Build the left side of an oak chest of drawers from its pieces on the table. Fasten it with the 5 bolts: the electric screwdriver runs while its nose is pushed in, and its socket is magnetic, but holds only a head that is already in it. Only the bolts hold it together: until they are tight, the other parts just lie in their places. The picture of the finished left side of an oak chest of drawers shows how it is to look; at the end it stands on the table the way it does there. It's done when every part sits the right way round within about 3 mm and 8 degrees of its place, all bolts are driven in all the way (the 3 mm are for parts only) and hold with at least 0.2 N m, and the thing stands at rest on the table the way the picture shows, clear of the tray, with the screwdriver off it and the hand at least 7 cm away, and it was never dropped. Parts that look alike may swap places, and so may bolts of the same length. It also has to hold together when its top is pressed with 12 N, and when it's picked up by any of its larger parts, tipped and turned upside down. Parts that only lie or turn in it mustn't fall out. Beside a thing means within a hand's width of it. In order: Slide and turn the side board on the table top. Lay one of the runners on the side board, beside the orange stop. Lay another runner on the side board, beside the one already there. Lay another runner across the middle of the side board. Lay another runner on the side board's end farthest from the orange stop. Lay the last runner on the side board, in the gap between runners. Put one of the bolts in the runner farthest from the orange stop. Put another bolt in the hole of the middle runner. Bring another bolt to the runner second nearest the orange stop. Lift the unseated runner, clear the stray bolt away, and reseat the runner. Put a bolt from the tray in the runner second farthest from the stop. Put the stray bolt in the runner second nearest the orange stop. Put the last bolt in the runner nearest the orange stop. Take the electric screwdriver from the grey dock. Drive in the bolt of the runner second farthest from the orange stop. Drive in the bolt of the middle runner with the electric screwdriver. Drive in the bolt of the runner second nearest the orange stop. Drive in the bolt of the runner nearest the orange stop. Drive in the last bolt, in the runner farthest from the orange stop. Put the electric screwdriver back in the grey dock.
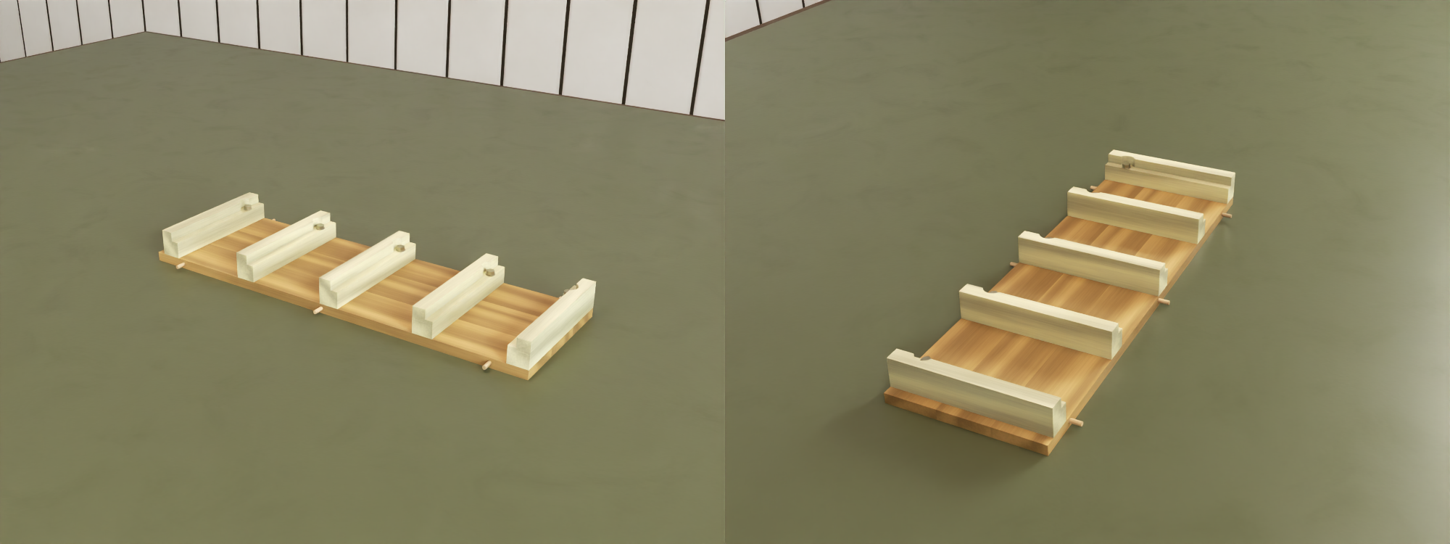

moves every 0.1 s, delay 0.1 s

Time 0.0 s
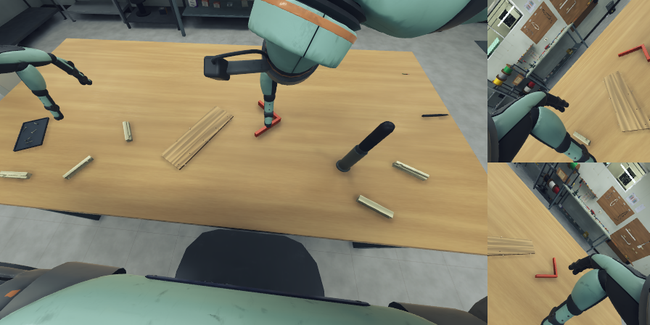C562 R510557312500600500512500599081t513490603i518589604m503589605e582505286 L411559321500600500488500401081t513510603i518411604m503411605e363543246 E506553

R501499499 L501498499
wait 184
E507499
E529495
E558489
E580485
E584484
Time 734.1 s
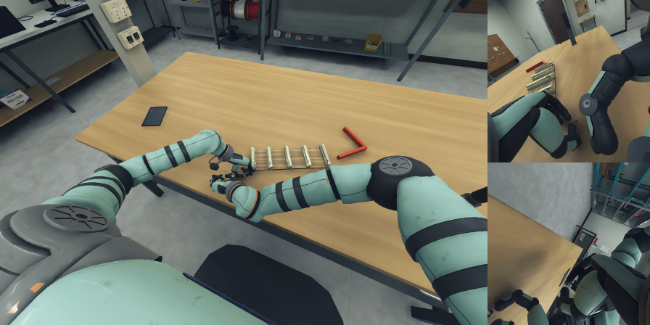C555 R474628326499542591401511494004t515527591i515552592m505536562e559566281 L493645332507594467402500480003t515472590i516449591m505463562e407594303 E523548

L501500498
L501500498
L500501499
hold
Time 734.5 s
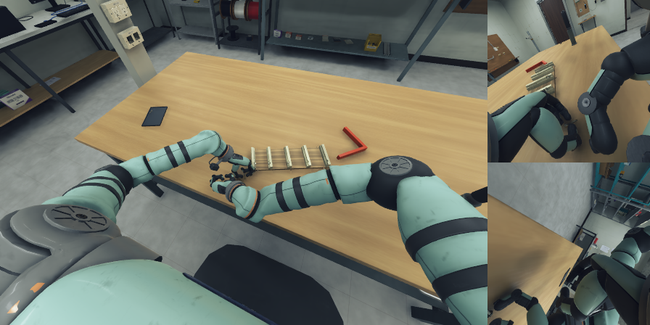C555 R474628326499542591401511494004t515527591i515552592m505536562e559566281 L493646332507594467402500480003t515472590i516449591m505463562e407594303 E523548

L500500499t499496501i500504501
hold
hold
Lt499497500i500505500
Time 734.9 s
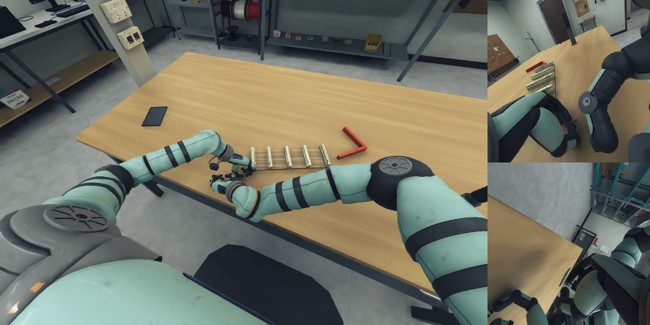C555 R474628326499542591401511494004t515527591i515552592m505536562e559566281 L493646333507594467402500480000t515469590i516452592m505463562e407594303 E523548

Lt499497500i500505500
hold
Lt500502500i500500501
Lt500500499i500501499m500500499
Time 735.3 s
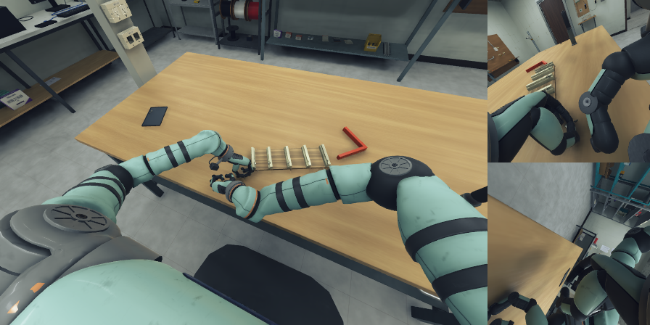C555 R474628326499542591401511494004t515527591i515552592m505536562e559566281 L493646333507594467402500480000t515467590i516456592m505463562e407594303 E523548

Lt500498499i500503498m500500497e499495504
Lt500497499
Lm500500497
Lm500500497
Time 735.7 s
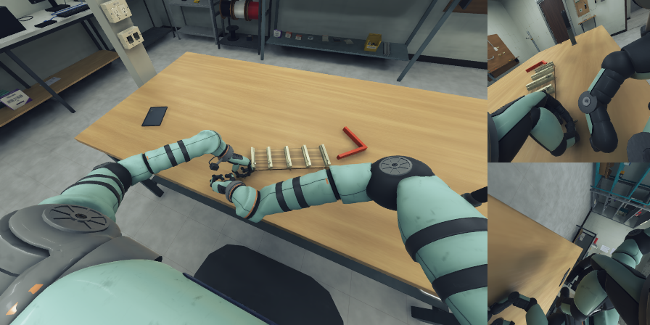C555 R474628326499542591401511494004t515527591i515552592m505536562e559566281 L492646333507594467402500480000t515467589i516457591m505463560e407592304 E523548

L501499499t500497499i500502499
L501496499m500500497
L501494498
L500491498i500503499m500500498
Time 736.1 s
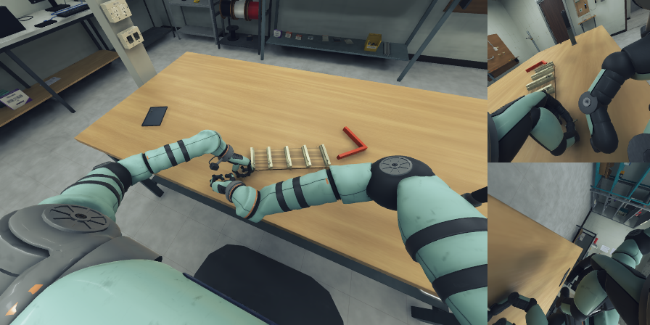C555 R474628326499542591401511494004t515527591i515552592m505536562e559566281 L492645332507594467402500480000t515467589i516457591m505463556e407592304 E523548

L499487499m500500498
L499485501t500497499m500499498
L500485504
L499488506
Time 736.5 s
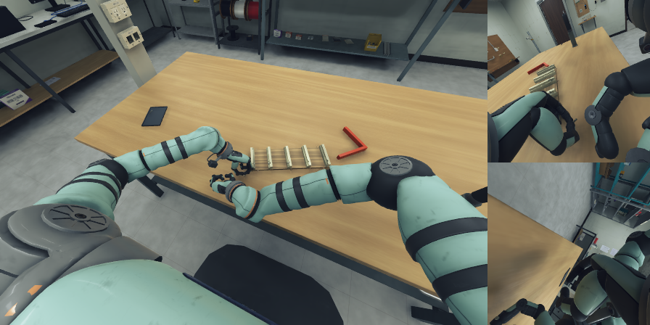C555 R474628326499542591401511494004t515527591i515552592m505536562e559566281 L492641333507594467402500480000t515467590i516458591m505463554e406589305 E523548

L498491507t501496498
L498493507i501503498
L499496505
L500498502
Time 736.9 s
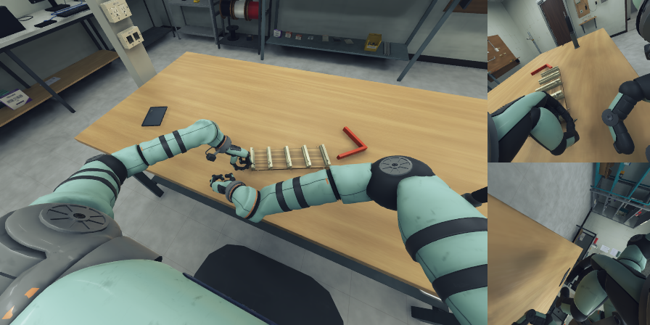C555 R474628326499542591401511494004t515527591i515552592m505536562e559566280 L491637336507594467402500480000t515466590i516457591m505462554e406587307 E523548

hold
hold
hold
hold
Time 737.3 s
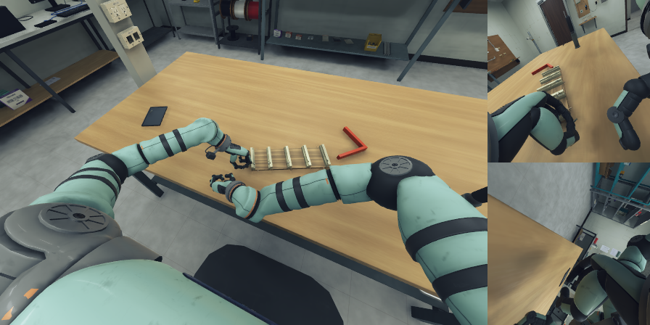C555 R474628326499542591401511494004t515527591i515552592m505536562e559566280 L491637337507594467402500480000t515466590i517457591m505462554e406587307 E523548

hold
hold
hold
hold
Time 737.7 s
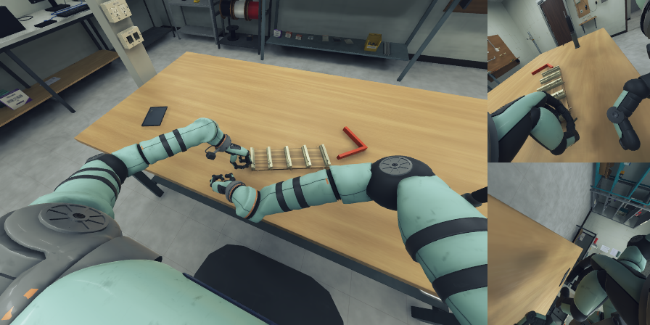C555 R474628326499542591401511494004t515527591i515552592m505536562e559566280 L491637337507594467402500480000t515466590i517458591m505462554e406587307 E523548

hold
hold
Li500503499
hold
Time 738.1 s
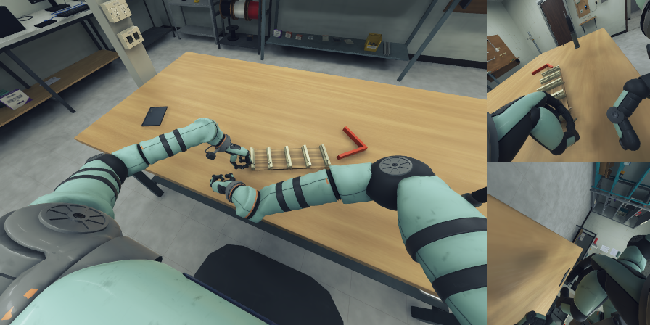C555 R474628326499542591401511494004t515527591i515552592m505536562e559566280 L491637337507594467402500480000t515466590i517458591m505462554e406587307 E523548

hold
Lt500496498
hold
Li500504498
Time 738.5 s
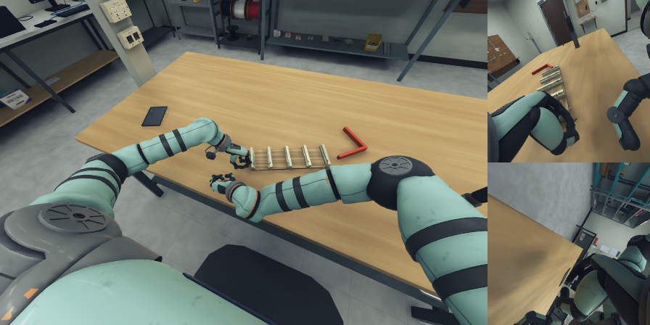C555 R474628326499542591401511494004t515527591i515552592m505536562e559566280 L491637337507594467402500480000t515466590i516458591m505462554e406587307 E523548

hold
hold
hold
hold
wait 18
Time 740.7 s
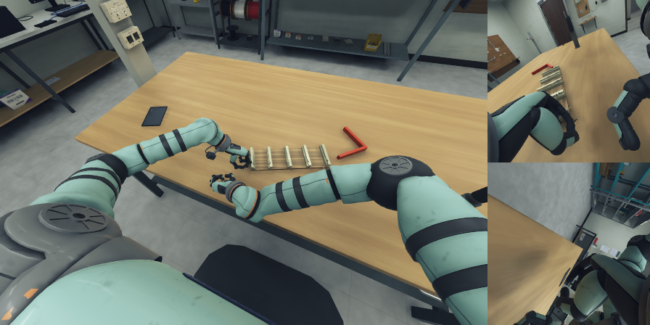C555 R474628326499542591401511494004t515527591i515552592m505536562e559566280 L491637337507594467402500480000t515466590i516458592m505462553e406587307 E523548

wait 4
R501496499 L500496499
R501494498 L500493499
R501489498 L500488498
R500484498 L500483498
R500478498 L500476499
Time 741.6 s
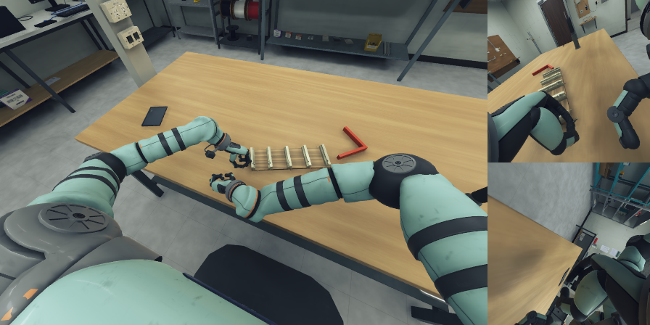C555 R475625325499542591401511494004t515527591i515552592m505536562e560564281 L491634337507594467402500480000t515466590i516458592m505462553e405586308 E523548

R500473499 L501470499m500500501
R501467499e502472504 L501464499
R501462499 L500459499
R501460499 L500456498
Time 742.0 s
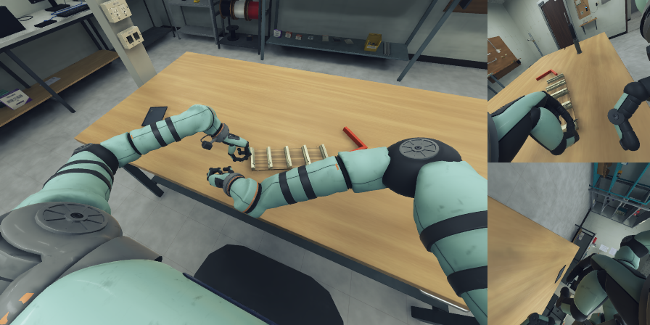C555 R475612325499542591401511494004t515527591i515552592m505536562e562552283 L491620337507594467402500480000t515466590i516458592m506462554e402576311 E523548

R500458500 L501455498
R501458500e501463500 L500455499
R501459499 L499455500
R500461499 L499458500
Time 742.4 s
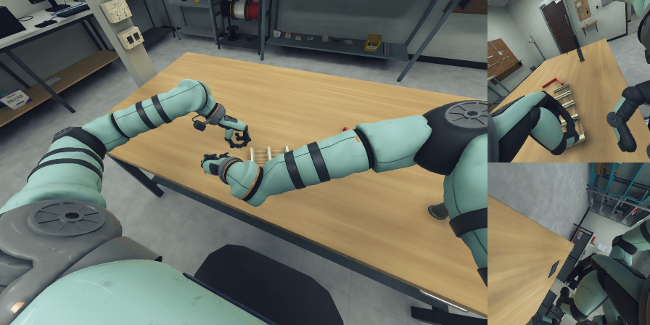C555 R475597326499542591401511494004t515527591i515552592m505536562e563540283 L491603337507594467402500480000t515466590i516458592m506462554e401568314 E523548

R501465498 L500463499
R501471498 L501469498
R501476499e499478495 L501475498
R500483499 L501481498
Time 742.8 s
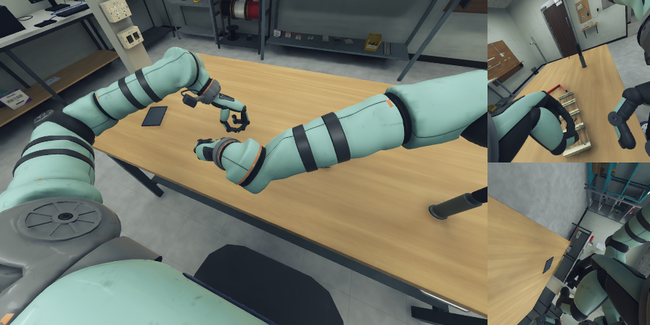C555 R475581325499542591401511494004t515527591i515552592m505536562e564527281 L491587337507594467402500480000t515466590i516458592m506462554e401559316 E523548

R500489499 L501487498
R500493499 L501493499
hold
hold
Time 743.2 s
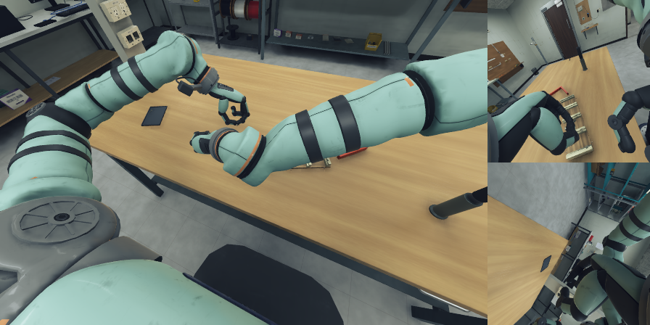C555 R475576325499542591401511494004t515527591i515552592m505536562e563521279 L491581337507594467402500480000t515466590i516458592m506462554e401556317 E523548

hold
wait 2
B504494500
B512483499
B520472497
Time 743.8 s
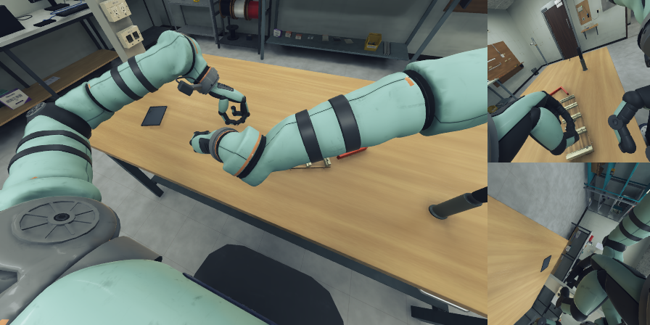C555 R475576325499542591401512494004t515527591i515552592m505536562e564521280 L491581337507594467402500480000t515466590i516458592m506462554e403556317 E523548

B526462496
B530456496
B531454496
B530456496
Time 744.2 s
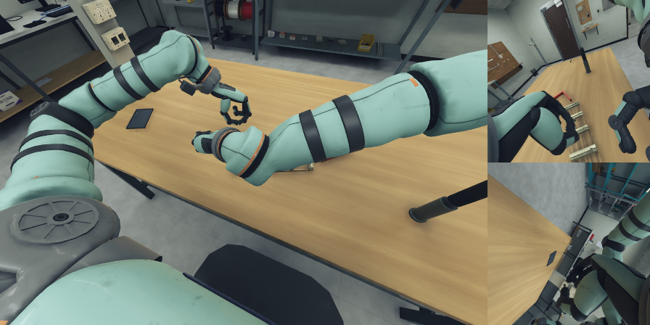C555 R476576325499542591401511494004t515527591i515552592m505536562e564521279 L492581337506594466402500480000t515466590i516458592m506462554e402556317 E523548

B527462497
B520471498
B512481498
hold
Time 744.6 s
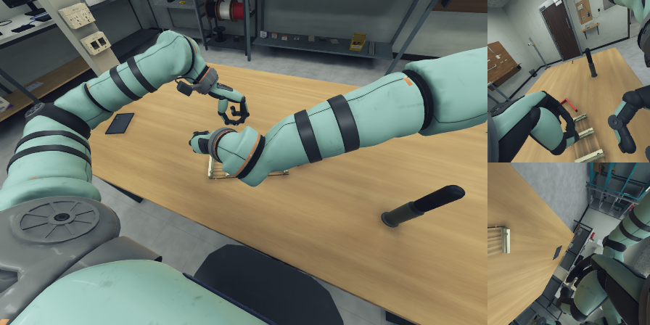C555 R474576325499542591401511494004t515527591i515552592m505536562e561521279 L490581336506594466402499480000t515466590i516458592m506462554e399556316 E523548

hold
hold
hold
hold
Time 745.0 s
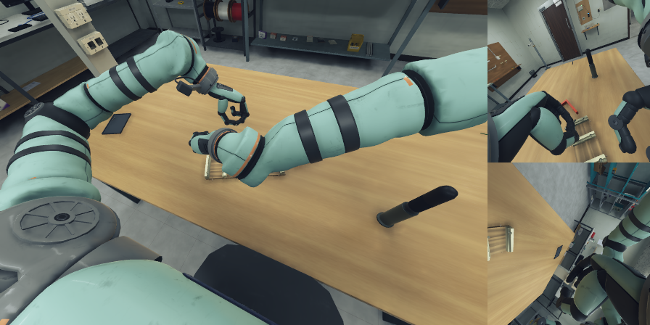C555 R474576325499542591401512494004t515527591i515552592m505536562e564521280 L491581337507594467402500480000t515466590i516458592m506462554e402556317 E523548

hold
L502498498
hold
hold
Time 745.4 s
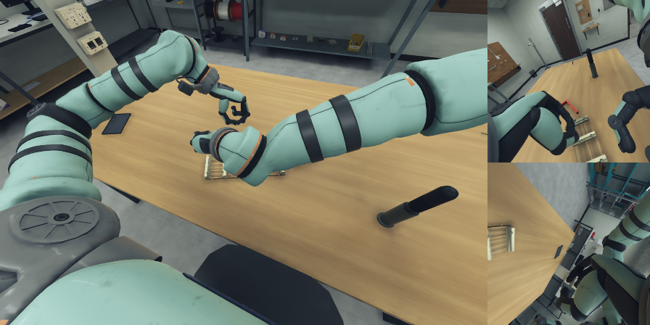C555 R475576325499542591401511494004t515527591i515552592m505536562e563521279 L491581337506594466402500480000t515466590i516458592m506462554e401556316 E523548

hold
hold
hold
hold
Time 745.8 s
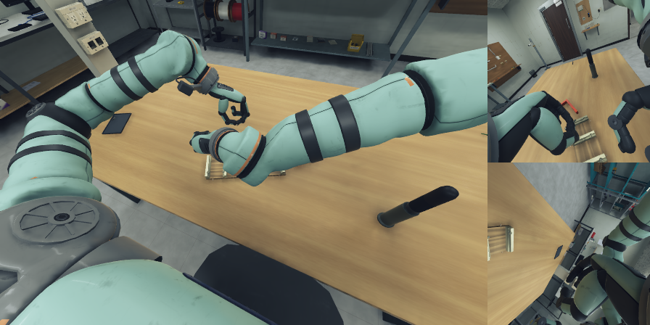C555 R475576325499542591401511494004t515527591i515552592m505536562e563521280 L491581337507594466402500480000t515466590i516458592m506462554e401556317 E523548

hold
L500499498
L500501498500502500500
R500497499 L500504498500504500500
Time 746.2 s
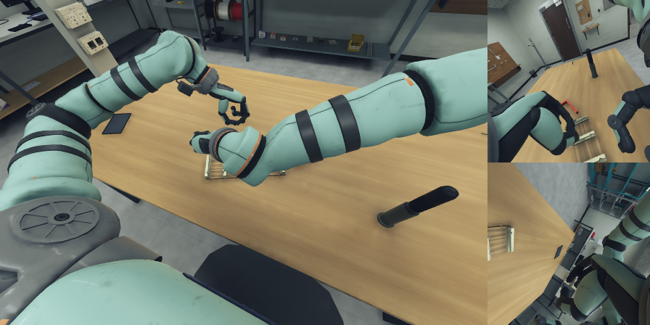C555 R475576325499542591401511494004t515527591i515552592m505536562e563521280 L491581337506594466402500481000t515466590i516458592m506462554e401556317 E523548

R501496499 L501508499500507500500
R501496499 L501512499500510500500
R500496498 L500516498500512500500
R500496498 L500520499501514500500
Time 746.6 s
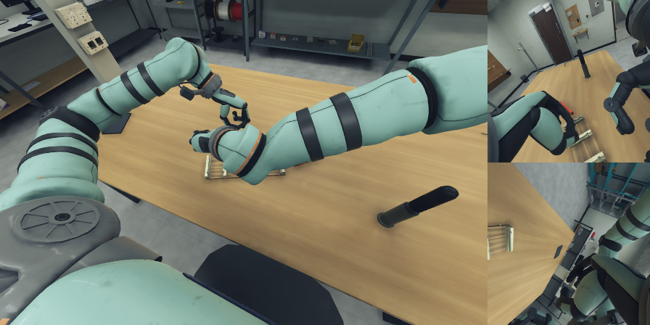C555 R475575325499542591401511494004t515527591i515552592m505536562e563520279 L491586336502594466400500493000t515466590i516458592m506462554e403559317 E523548

R501496499500500501500 L500524499501516500500
R503497500499501502500 L500526498500518500500
R504499500499502503500 L500528498500518501500
R505501500499502504500 L500530498501517501500
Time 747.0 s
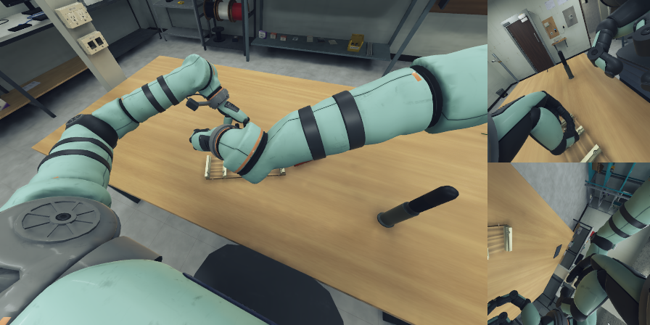C555 R475575326500543590400509495004t515527591i515552592m505536562e564521279 L490600336492594466403500522000t515466590i516458592m506462554e410568320 E523548

R507502500498503506500 L499532499501517500500
R508504501498504507500 L499531498501517499500
R509506502498504507500 L501529497502517498500
R510507503497504508500 L502524497503516496500
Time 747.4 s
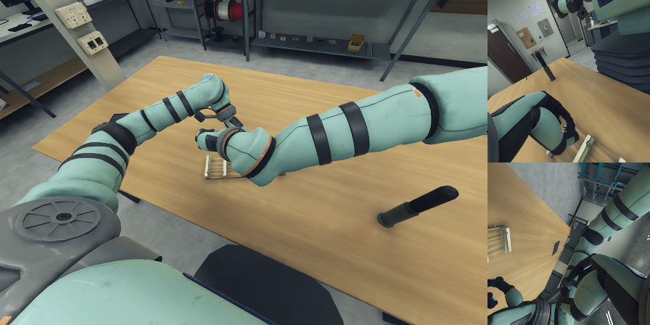C555 R478577326500545589400500500004t515527591i515552592m505536562e568526280 L489613336486594470410501544000t515466590i516458592m506462554e415573320 E523548

R512508503496505509500 L502518497504514494500
R512510503496505510500 L503512497505513492500
R511511502497505511500 L504507497505513490500
R512511503497506511500 L505504497506513489500
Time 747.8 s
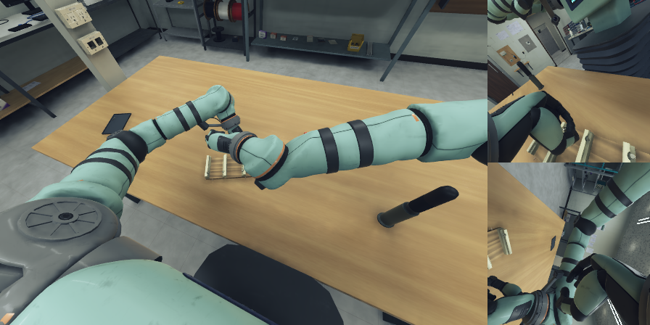C555 R483582328499551586401486507004t515527591i515552592m505536562e574537280 L490621336491597478423507563000t515466590i516458592m506462554e420580319 E523548

R514512504496506511500 L505503497507512488500
R515512503496506511500 L506502497506511488500
R515512502496506512500 L506501497506512488500
R516513503496506512500e514527491 L505502497506512487500
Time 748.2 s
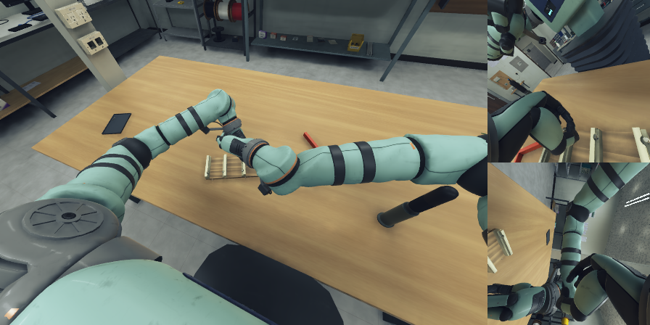C555 R489588330498555583406469518004t515527591i515552592m505536562e581551278 L493623335506599487438514577000t515466590i516458592m506462554e421584317 E523548

R516513504496506511500 L505502498506512487500
R515512504496506511500 L505502498506512487500
R514512503496506511500 L505502498506511487500
R514513502496506511500 L505503497506511488500
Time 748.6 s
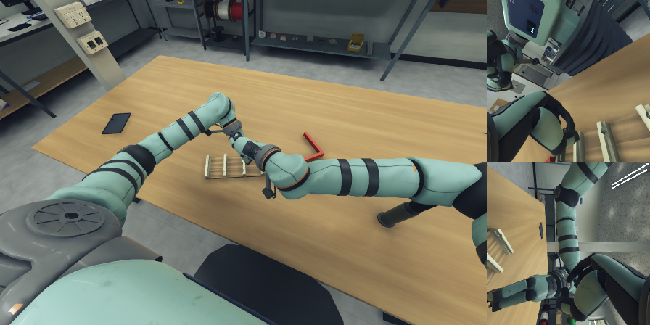C555 R495594332495560580415455529004t515527591i515552592m505536562e587562273 L496624335525597493457517589000t515466590i516458592m506462554e422589315 E523548

R513512502496506512500 L506502497506512488500
R514512503496506512500 L505502498506512488500
R514511504496506511500 L505503498506512487500
R514512503496506511500 L505503498506512487500
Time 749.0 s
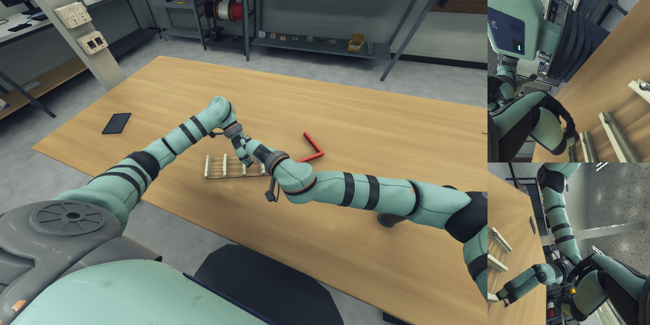C555 R501600333491564576428443540004t515527591i515552592m505536562e591575266 L498625334542591495478516596000t515466590i516458592m506462554e423593312 E523548

R514512503496506511500 L506502498506512488500
R515513504496507512500 L505502498506511488500
R515514504496506512500 L505502498506511487500e511509495
R514513503496506511500 L505503498506512487500
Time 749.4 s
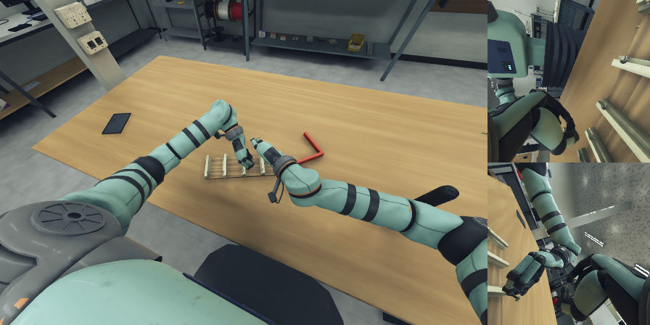C555 R507607335486567573443434550004t515527591i515552592m505536562e592585259 L501627334558581493498510599000t515466590i516458592m506462554e426596310 E523548

R514513503496506511500 L505503499506512488500
R514513503496506511500e499517485 L505502499506512488500
R514512503496506511500 L505502499506512488500
R514512504496507512500 L506503499506511487500
